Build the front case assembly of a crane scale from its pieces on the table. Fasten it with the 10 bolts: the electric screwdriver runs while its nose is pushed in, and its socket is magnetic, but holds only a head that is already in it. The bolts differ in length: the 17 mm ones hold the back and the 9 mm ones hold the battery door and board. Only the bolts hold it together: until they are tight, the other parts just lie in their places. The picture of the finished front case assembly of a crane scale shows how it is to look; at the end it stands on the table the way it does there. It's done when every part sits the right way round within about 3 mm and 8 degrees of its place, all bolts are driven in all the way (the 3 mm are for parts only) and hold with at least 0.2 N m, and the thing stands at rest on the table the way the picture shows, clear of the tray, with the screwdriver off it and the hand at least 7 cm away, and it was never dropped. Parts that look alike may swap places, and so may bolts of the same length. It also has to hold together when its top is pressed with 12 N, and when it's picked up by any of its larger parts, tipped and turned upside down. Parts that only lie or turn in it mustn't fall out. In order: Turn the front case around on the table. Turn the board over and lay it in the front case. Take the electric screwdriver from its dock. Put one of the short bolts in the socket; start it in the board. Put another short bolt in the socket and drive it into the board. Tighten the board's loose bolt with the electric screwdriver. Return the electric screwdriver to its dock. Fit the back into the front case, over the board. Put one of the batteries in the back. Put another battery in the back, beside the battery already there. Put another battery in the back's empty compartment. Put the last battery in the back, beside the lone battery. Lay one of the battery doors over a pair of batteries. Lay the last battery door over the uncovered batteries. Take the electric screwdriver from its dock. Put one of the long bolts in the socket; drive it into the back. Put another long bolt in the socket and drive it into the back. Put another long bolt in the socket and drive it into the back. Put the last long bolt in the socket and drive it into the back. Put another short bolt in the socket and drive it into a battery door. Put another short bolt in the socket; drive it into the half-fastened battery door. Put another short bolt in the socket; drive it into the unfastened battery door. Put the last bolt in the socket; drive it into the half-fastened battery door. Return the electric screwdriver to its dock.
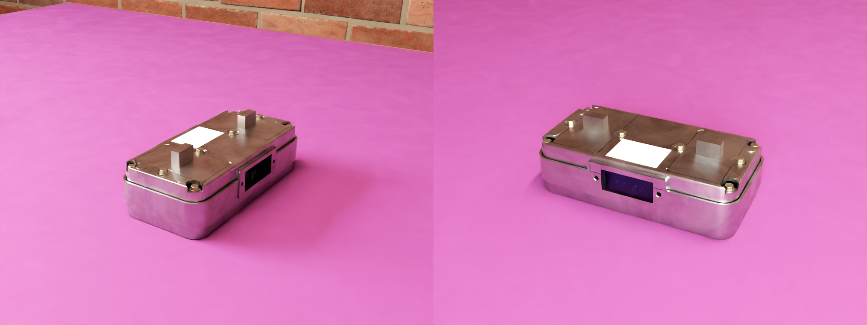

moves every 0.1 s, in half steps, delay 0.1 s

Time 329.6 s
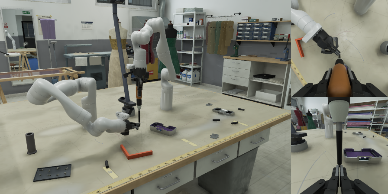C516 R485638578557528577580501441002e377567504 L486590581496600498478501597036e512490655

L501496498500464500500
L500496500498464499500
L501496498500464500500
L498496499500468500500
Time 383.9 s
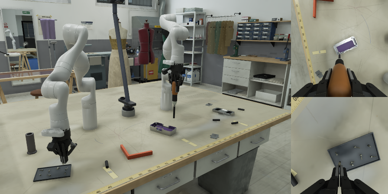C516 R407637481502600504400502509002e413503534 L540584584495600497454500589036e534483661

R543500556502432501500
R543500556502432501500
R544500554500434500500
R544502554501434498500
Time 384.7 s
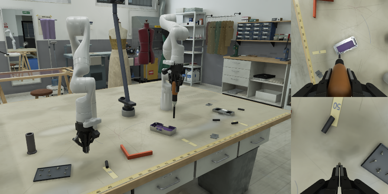C516 R425637505498600504445502416002e415493547 L540584584495600497454500589036e534483661

R544502554501436498500
R545502557500434496500
R548502559501434494500
R551500562500434491500
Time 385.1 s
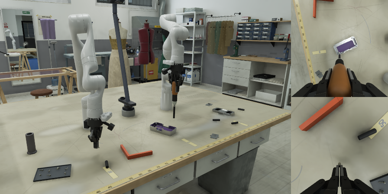C516 R435637516497600502492502400002e415491551 L540584584495600497454501589036e534483661

R552500565502436488500
R554500571506438480500 L489496499
R557500572510440476500 L474496498
R558500575514446473500 L453496496
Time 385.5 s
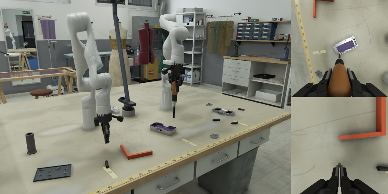C516 R446638528504600504534502406002e412490552 L540584584495600497454500589036e534483661

R558502575520452470500 L439496496
R561502579528458467500 L423494496
R563500582535464462500 L410494496
R563500582542470459500 L402494494
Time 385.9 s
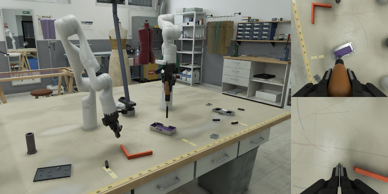C516 R461638547522594525570502428002e395501536 L524583583495600497453501589036e529484661

R562500580549478458500 L400494493
R559498573551488459500 L404494493500500500500
R555496567552496460500 L406492494
R551496562552500460500 L414496496
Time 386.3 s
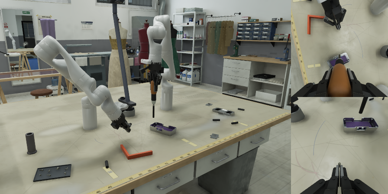C516 R473638564541571557580501440002e378535514 L503582581496600497454501589036e521486658

R548498559551500463500 L421500495
R544498550543502468500 L437510495
R533498537533502475500 L463516497
R518498523522500484500 L485516499
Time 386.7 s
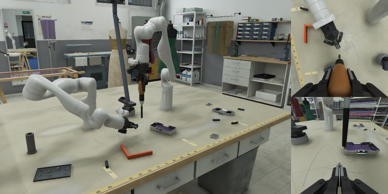C516 R484638576555535576581501441002e370574506 L488583581496600497454501589036e515489655

R509500509 L496508500
hold
hold
hold
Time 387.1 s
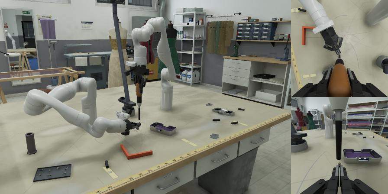C516 R485638578556528578581501441002e370580506 L487585581496600497454501589036e515489655

hold
hold
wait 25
L501498498500508500500
L501500498500522500500
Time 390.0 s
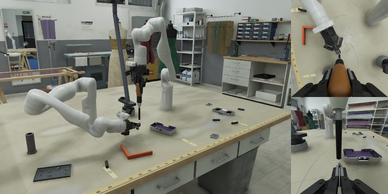C516 R485638578556528578581501441002e370579506 L487585581495600497456501590036e515489655

L503500499500532500500
L500502500500534500500
L501500498500534500500
L500500500500534500500
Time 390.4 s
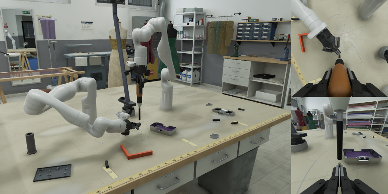C516 R485638578556528578581501441002e370579506 L487586580495600498479501598036e517489654

L502500501500534500500
L500502500500534500500
L498502499500534500500
L500500500500534500500
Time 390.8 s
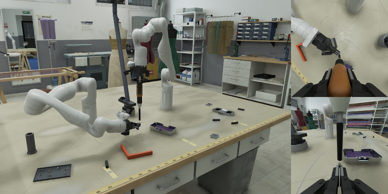C516 R485638578556528578581501441002e370579506 L487586581495600500505501600036e518490652

L501500498500534500500
L500500500500534500500
L499500502500534500500
R500498500 L500500500499534502500
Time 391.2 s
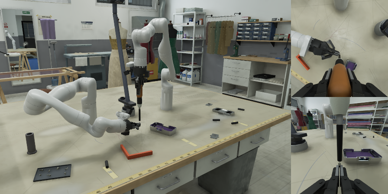C516 R485638578556528578581501441002e370579506 L487587581495600501530500595036e519490651

L501500498500534500500
L500500500500536500500
L499500502500528500500
hold
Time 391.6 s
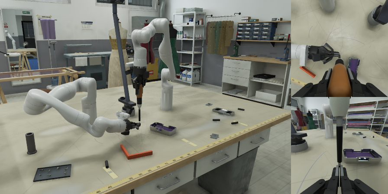C516 R485638578556528578581501441002e370579506 L486587581495600502553501585036e521490649

L500498500500502500500
hold
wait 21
L500502500
L503504499501500503500
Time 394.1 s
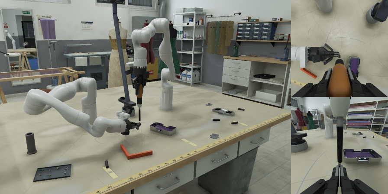C516 R485638578556528578581501441002e370579506 L486587581495600502553501585036e521491649

L503506499
L503504499
L497504501
L500502500
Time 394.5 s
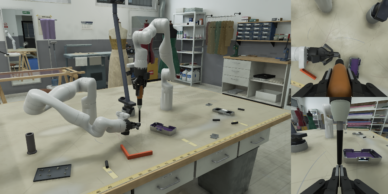C516 R485638578556528578581501441002e370579506 L487589581494600503553501585036e521491649

hold
L500500500
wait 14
L500498500500498500500
L500498500500484500500
L500500500498470499500
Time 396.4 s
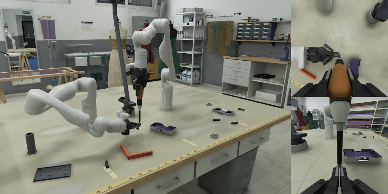C516 R485638578556528578581501441002e370579506 L487589581494600503549501587036e521491649

L499500502498466499500
L500498500500464500500
L502498501500464500500
L500498500500464500500
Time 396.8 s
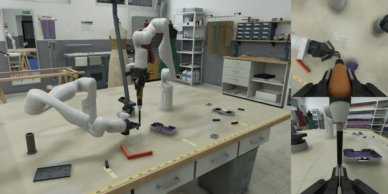C516 R485638578556528578581501441002e370579506 L487589581494600501527501596036e520490651

L499498502498464499500
L500496500500464500500
L502498501500464500500
L500498500500464500500
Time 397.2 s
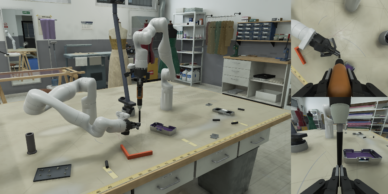C516 R485638578556528578581501441002e370579506 L487589581494600499497501600036e518489653

L500496500500464500500
L500496500500464500500
L500496500500464500500
L500496500500464500500
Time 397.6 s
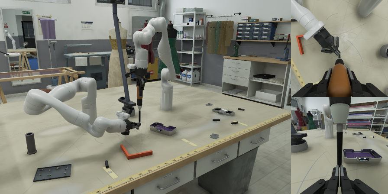C516 R485638578556528578581501441002e370579506 L487589581494600497470501596036e517489654

L500498500500464500500
L499498502500464500500
L499496502500472500500
L500496500500494500500
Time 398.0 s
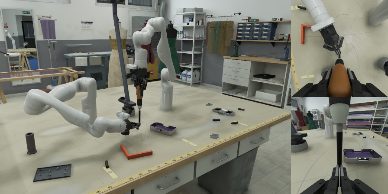C516 R485638578556528578581501441002e370579506 L488589581495600496447501585036e515489656

L501496498500510500500
L501498498500510500500
L500498500
hold
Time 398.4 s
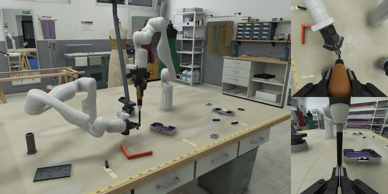C516 R485638578556528578581501441002e370579506 L488589581495600496452501588036e515489655

hold
L500498500
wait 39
R500502500500500500514
R500502500500500500503
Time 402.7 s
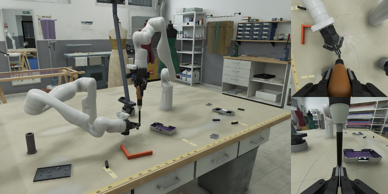C516 R485638578556528578581501441002e370579506 L488589581495600496452501588036e515489656

hold
hold
hold
hold
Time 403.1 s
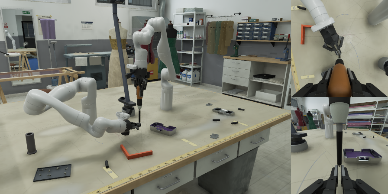C516 R485638578556528578581501441008e370579506 L488589581495600496452501588036e515489656

hold
hold
hold
hold
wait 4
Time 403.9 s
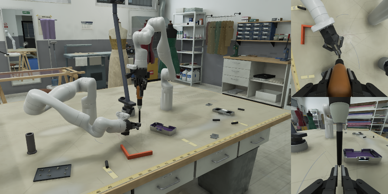C516 R485638578556528578581501441008e370579506 L488589581495600496452501588036e515489656

hold
hold
hold
hold
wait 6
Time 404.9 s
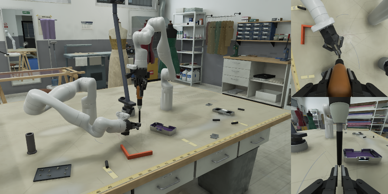C516 R485638578556528578581501441008e370579506 L488589581495600496452501588036e515489656

hold
hold
hold
hold
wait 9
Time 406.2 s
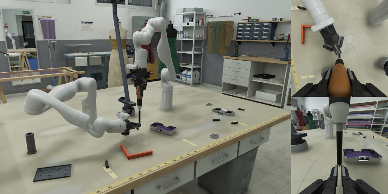C516 R485638578556528578581501441008e370579506 L488589581495600496452501588036e515489656

hold
hold
hold
hold
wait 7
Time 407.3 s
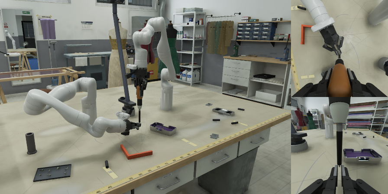C516 R485638578556528578581501441008e370579506 L488589581495600496452501588036e515489656

L504498505
L514496516501498498500
L533494528501490498500
L553494537500476500500
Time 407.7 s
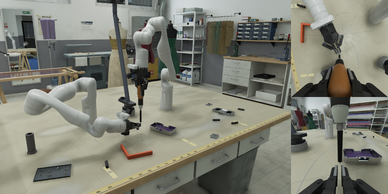C516 R485638578556528578581501441008e370579506 L491589584496600496449501586036e517487659

L572496539500462500500
L578494540500456500500
R506498501497498501500 L568502533503460499500
R520498501494496503500 L544516520503474499500
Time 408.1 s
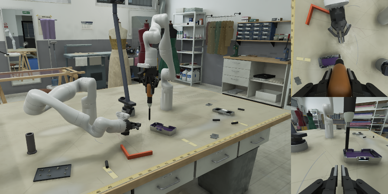C516 R485638578556528578581501441008e370580506 L505589591496600495429501570036e522483666

R536496500489492508500 L521528511503488499500
R554494501485486512500 L508532502
R571492503479482514500 L504532500
R585490506474480516500 L500532500
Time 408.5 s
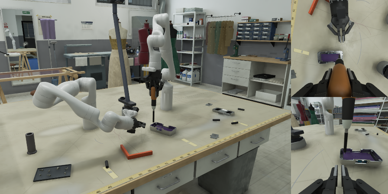C516 R497637578546541579586501449008e391566501 L509596593497600496423500564036e523482666

R592490509469478516500 L500524500498500499500
R594492515469476516500
R589498524470478514500
R578506536470480509500 L498496499
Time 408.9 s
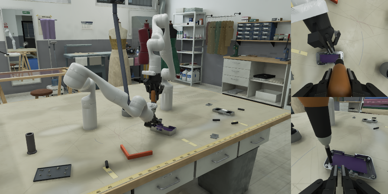C516 R516635581527562574593502464008e427545508 L509599593498600495423501564036e522483666

R559516542476484508500
R536530534485492503500
R518538523493498501500
R506536514
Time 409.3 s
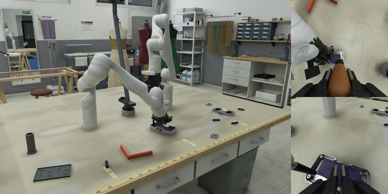C516 R526640588519571567596502472008e446541516 L509599593498600495423501564036e522483665

R503524511
R500512504
hold
hold
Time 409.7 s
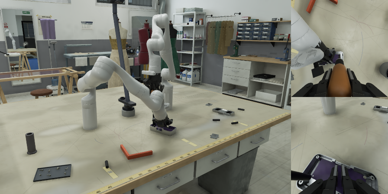C516 R526643590519571567596502472008e447543516 L509599593497600495423501564036e522483665

hold
hold
hold
hold
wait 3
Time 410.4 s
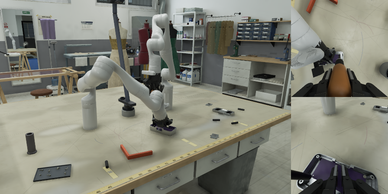C516 R526643590519571567596501471008e447543515 L509599593497600495423501564036e522483665

hold
hold
hold
hold
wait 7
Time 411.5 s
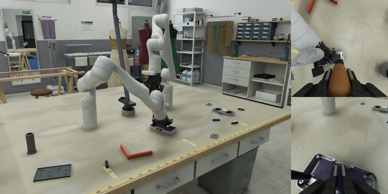C516 R526643590519571567596501471008e447543515 L509599593497600495423501564036e522483665

hold
hold
hold
hold
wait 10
